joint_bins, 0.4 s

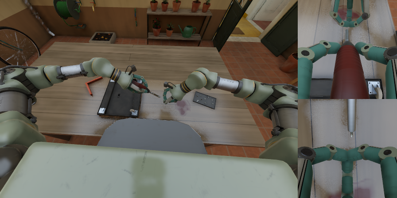R joints 68 44 -86 116 -115 66 -98, 422 -71 842, -1 54 -84, 84 -45 -29, 0, tips 0 -7 132, 6 3 132, -6 4 131. L joints 75 51 -89 114 -77 45 -116, 431 54 930, -3 -82 -58, -84 -29 46, 26, tips 0 22 145, 18 -10 145, -18 -10 144. Torso joints 349. Base. Camera 95 5 1369, 53 4 -85, 7 -100 0

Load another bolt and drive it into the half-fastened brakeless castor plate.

132 141 128 114 130 156 182 4 128 122 131 134 132 132 122 131 132 183 97 99 92 86 189 140 20 128 128 128 127 129 127 128 128 128 128 128 128 128
